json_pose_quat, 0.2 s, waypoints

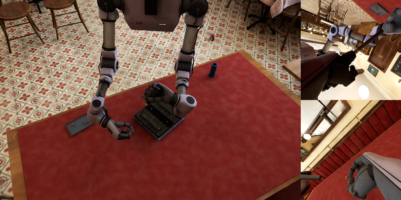R 529 -47 181, -23 95 -21, 97 22 -8, 0, tips 15 40 108, 21 50 109, 5 43 70, -11 41 62, -27 38 56. L 469 3 400, 50 -66 56, 73 67 14, 0, tips 35 -64 103, 21 -38 67, 5 -38 67, -11 -33 63, -26 -31 59. Base. Camera 1161 96 1205, -63 -6 -77, -9 100 0
{"right": {"position": [0.529, -0.047, 0.181], "rotation": [0.510, -0.505, -0.592, -0.366], "gripper": 0.000, "thumb": [0.015, 0.040, 0.108], "index": [0.021, 0.050, 0.109], "middle": [0.005, 0.043, 0.070], "ring": [-0.011, 0.041, 0.062], "little": [-0.027, 0.038, 0.056]}, "left": {"position": [0.469, 0.003, 0.400], "rotation": [0.822, 0.244, 0.400, -0.323], "gripper": 0.000, "thumb": [0.035, -0.064, 0.103], "index": [0.021, -0.038, 0.067], "middle": [0.005, -0.038, 0.067], "ring": [-0.011, -0.033, 0.063], "little": [-0.026, -0.031, 0.059]}, "base": [0.000, 0.000, 0.000]}

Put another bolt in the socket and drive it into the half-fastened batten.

{"right": {"rotation": [0.510, -0.504, -0.594, -0.364], "thumb": [0.018, 0.043, 0.106], "index": [0.021, 0.047, 0.107], "ring": [-0.012, 0.041, 0.062]}, "left": {"position": [0.468, 0.002, 0.400], "rotation": [0.822, 0.248, 0.400, -0.321], "thumb": [0.035, -0.065, 0.102], "index": [0.020, -0.044, 0.059], "middle": [0.007, -0.046, 0.056], "ring": [-0.010, -0.041, 0.054], "little": [-0.027, -0.041, 0.049]}}
